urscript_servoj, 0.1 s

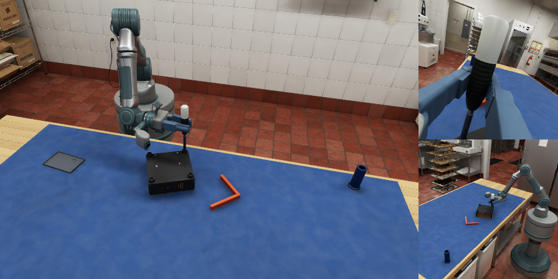R joints -20 34 120 112 80 24, 480 402 210, 7 100 -1, 100 -7 0, 26. Torso joints 56. Base. Camera 1429 695 884, -79 -17 -59, -23 97 3
servoj([-0.3414, 0.5992, 2.0995, 1.9560, 1.3965, 0.4138])
rq_move(181)
set_torso([0.056])
set_base([0.000, 0.000, 0.0000])

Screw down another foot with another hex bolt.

servoj([-0.3452, 0.5988, 2.0976, 1.9595, 1.3939, 0.4126])
rq_move(255)
set_base([0.000, 0.000, -0.0001])
